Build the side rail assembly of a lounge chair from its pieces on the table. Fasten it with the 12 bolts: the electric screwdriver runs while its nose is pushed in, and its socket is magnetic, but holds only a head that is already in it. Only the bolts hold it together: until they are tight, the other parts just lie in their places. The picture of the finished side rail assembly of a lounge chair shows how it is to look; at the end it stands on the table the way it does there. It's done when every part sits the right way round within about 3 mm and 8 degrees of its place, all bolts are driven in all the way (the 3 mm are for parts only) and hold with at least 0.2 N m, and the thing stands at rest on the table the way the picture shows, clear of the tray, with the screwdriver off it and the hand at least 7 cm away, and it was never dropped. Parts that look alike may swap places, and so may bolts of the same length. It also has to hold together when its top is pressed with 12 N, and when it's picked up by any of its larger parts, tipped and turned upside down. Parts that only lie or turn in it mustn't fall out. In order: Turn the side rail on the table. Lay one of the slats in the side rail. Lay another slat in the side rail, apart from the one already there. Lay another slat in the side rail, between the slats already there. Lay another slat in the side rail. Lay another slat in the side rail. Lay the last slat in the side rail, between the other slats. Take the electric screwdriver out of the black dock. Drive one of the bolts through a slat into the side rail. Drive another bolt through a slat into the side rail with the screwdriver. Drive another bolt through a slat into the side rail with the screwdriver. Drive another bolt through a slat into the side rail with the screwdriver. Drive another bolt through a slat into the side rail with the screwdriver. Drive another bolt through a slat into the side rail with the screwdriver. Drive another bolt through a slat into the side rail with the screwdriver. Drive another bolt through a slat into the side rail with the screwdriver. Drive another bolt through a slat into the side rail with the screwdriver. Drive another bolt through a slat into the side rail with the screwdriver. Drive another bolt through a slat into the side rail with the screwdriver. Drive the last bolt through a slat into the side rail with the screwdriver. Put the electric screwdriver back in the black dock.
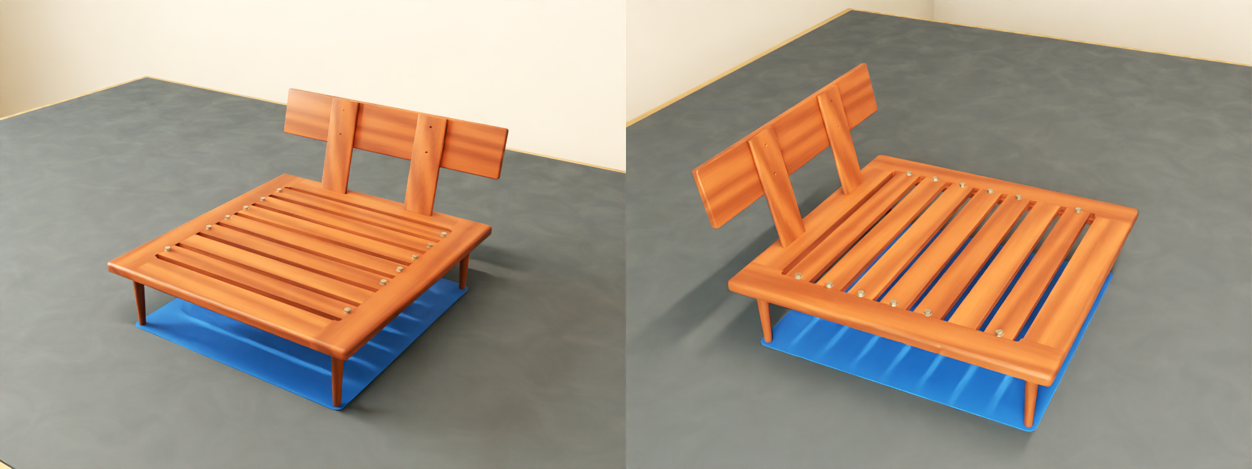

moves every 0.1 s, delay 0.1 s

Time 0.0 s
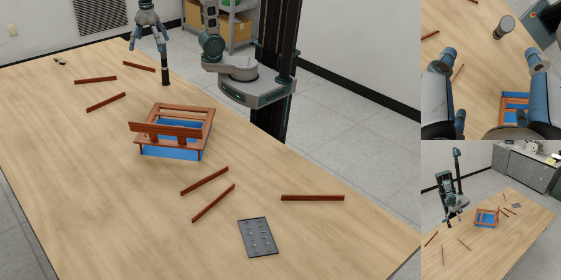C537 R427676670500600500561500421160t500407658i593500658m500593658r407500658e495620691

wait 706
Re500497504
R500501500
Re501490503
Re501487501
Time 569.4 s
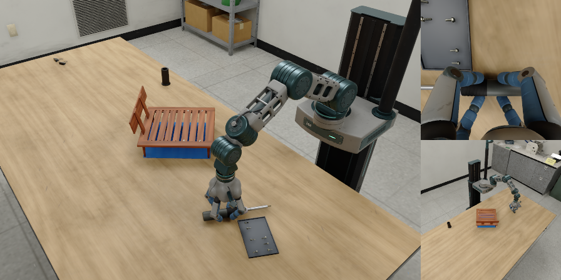C537 R508740468500600500416500555042t500469656i530500657m500530657r470500656e557636504

Rt501519492i459509474m510458473r529510485
Rt501519492i459509474m510458473r529510485
Rt501519492i459509474m510458473r529510485
Rt501519492i459509474m510458473r529510485
Rt501519492i459509474m510458473r529510485
Rt501519492i459509474m510458473r529510485
Rt501519492i459509474m510458473r529510485
Rt501519492i459509474m510458473r529510485
Rt501519492i459509474m510458473r529510485
Rt501519492i459509474m510458473r529510485
Rt501519492i459509474m510458473r529510485
Rt501519492i459509474m510458473r529510485
Rt501519492i459509474m510458473r529510485
Rt501519492i459509474m510458473r529510485
Rt501519492i459509474m510458473r529510485
R500500500t501515494i464505480m507464479r525506489
Rt500506498i486503494m503486494r509503496
Rt500499500i501500500m500501500r499500500
Rt500497500i503500500m500503500r497500500
Rt500495500i505500500m500504500r495500500
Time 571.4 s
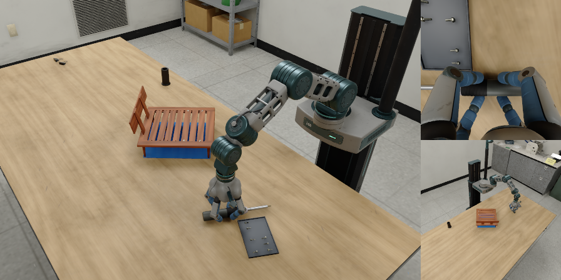C537 R508740468500600500416500555044t500468656i532500657m500531657r469500656e557636504

R500500500t500494500i507500500m500508500r494500500
Rt500493501i507500500m500508500r493500501
Rt500497501m500507500r495500501
Rt500494501i506500501m500507501r493500501
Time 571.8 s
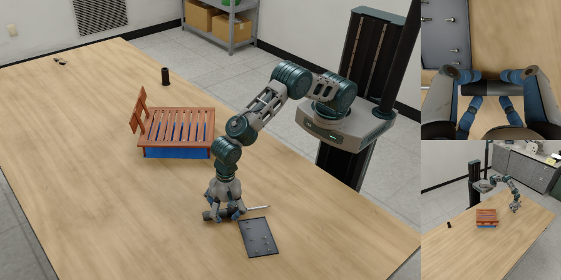C537 R508740468500600500416501555060t500460657i539500657m500539657r462500657e557636504

Rt500493500i508500500m500508500r492500500
Rm500506500r493500500
Ri504500500
Rm500501500
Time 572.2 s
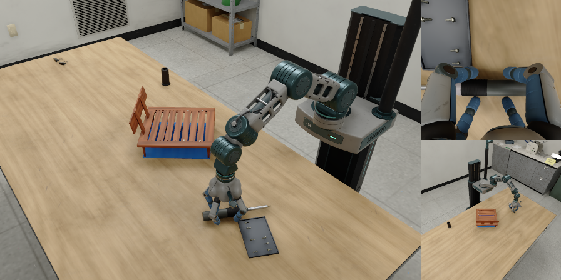C537 R508740468501600500416501555075t500453657i547500657m500547657r454500657e557636504

hold
hold
hold
hold
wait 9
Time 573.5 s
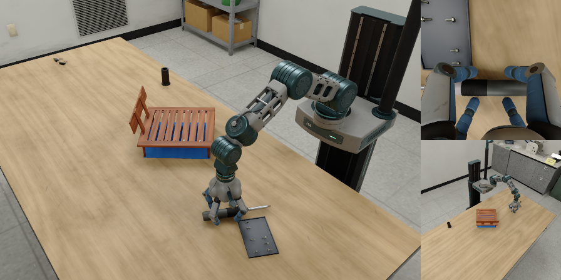C537 R508740468501600500416501555076t500453657i547500657m500547657r453500657e557636504

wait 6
R500500501
R500501501
R500502501
R501502500501500501500
R501503500
R501503500
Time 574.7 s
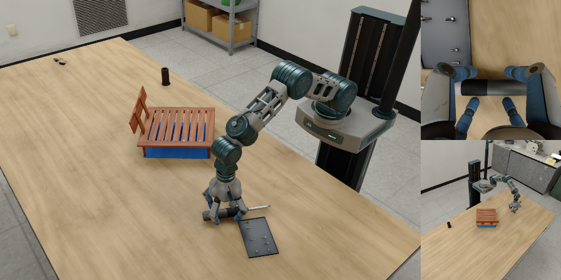C537 R508740468500600500416500555075t500453657i547500657m500547657r453500657e557636504

R500503501500501500500t500503501i495500500m500496500r504500500
Rt500504501
Ri495500500m500496500r504500500
Rt500505500i495500500m500496500r504500500
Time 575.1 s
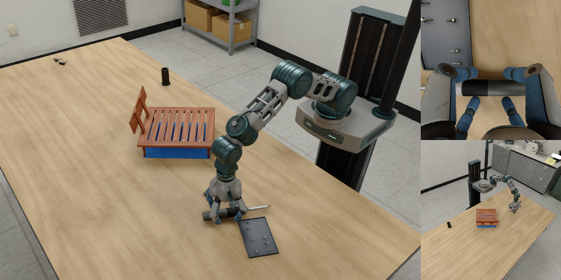C537 R509740468501600499417501555070t500455658i543500657m500544657r456500657e557636504

Rt500505500i495500500m500496500r504500500
R499503501t500505500i495500500m500496500r504500500
Rt500505500i495500500m500496500r504500500
Rt500505500i495500500m500496500r504500500
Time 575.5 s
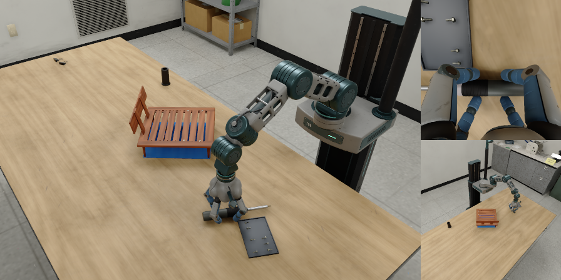C537 R508741468501600500417501556060t500460658i537500657m500539657r461500657e557636504

Rt500505500i495500500m500496500r504500500
Rt500505500i501500500m500496500r504500500
Rt500505500m500496500r504500500
Rt500505500m500496501r504500501
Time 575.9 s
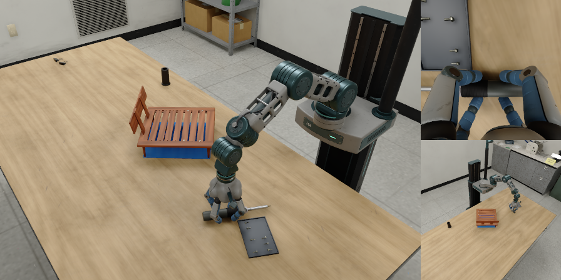C537 R509741468500600500417500555052t500465658i536500658m500535657r465500657e557636504

Rt500500499m500496501r504500501
Rt500502499i499500500m500499500r501500500
Rt500505499i494500499m500495498r505500498
Rt500509498i489500497m500491496r509500496
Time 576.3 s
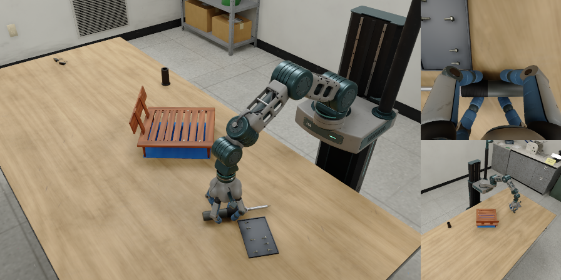C537 R509741468500600500417500556049t500466658i537500657m500533658r466500658e557636504

Ri491500497
hold
Rt500510496i489500496m500488495r512500495
Rt500519492i476500490m500475489r525500489
Rt500528486i462500479m500462478r538500478
Rt500529485i461500478m500460476r541500476
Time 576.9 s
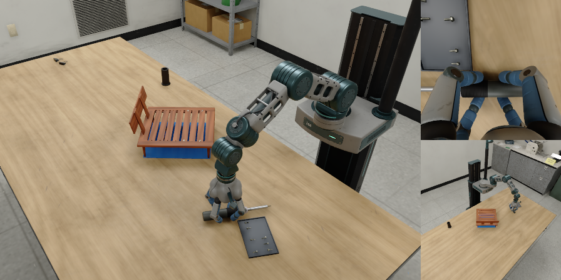C537 R509741468500600500417500556045t500468657i533500657m500531657r468500657e557636504

hold
Ri462500478
hold
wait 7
Ri462499478m499461476
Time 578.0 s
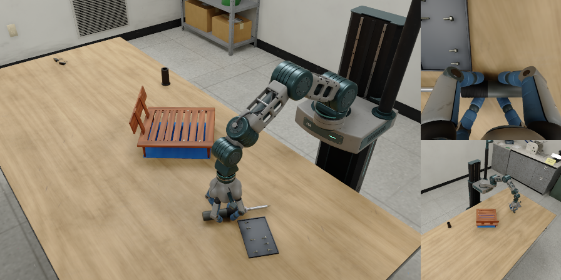C537 R509741468500600500417500556042t500469657i532500656m500530656r469500657e557636504

Ri462499478m499461476
Ri462499478m499461476r540499475
Ri462499478m499461476r540499475
Ri462499478m499461476r540499475
Ri462499478m499461476r540499476
Ri462499478m499461476r540499475
Ri462499478m499461476r540499475
Ri462499478m499461476r540499475
Ri462499478m499461476r540499475
Ri462499478m499461476r540499475
Ri462499478m499461476r540499475
Ri462499478m499461476r540499475
Ri462499478m499461476r540499475
Ri462499478m499461476r540499475
Ri462499478m499461476r540499475
R500496500i462499478m499461476r540499475
R500488500i462499478m499461476r540499475
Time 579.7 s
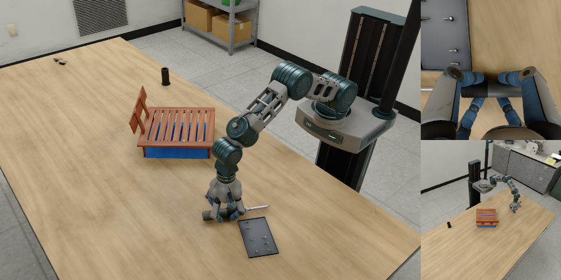C537 R509741468500600500417500556042t500469657i532500656m500530656r469500656e557636504

R498479503500500502500i462499478m499461476r540499475
R493473512500501507500i462499478m498461476r540499475
R488470522500503512500i462499478m498461476r540499475
R484469532501504517500i462499478m498461476r540499475
